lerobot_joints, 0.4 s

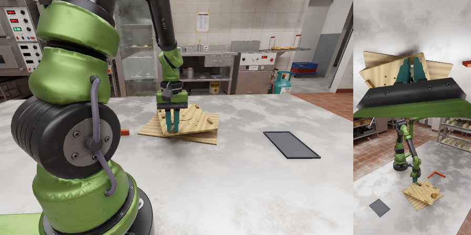R joints 35 21 17 122 -23 48 -26, 311 -121 50, -6 0 -100, -4 100 1, 14. Camera -174 -122 314, 90 -2 -43, -3 -100 -1
{"j1.pos": 35.3, "j2.pos": 21.3, "j3.pos": 16.6, "j4.pos": 122.0, "j5.pos": -23.2, "j6.pos": 47.8, "j7.pos": -26.5, "grip.pos": 15}

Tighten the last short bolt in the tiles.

{"j1.pos": 35.3, "j2.pos": 21.3, "j3.pos": 16.7, "j4.pos": 122.1, "j5.pos": -23.3, "j6.pos": 47.8, "j7.pos": -26.7, "grip.pos": 15}
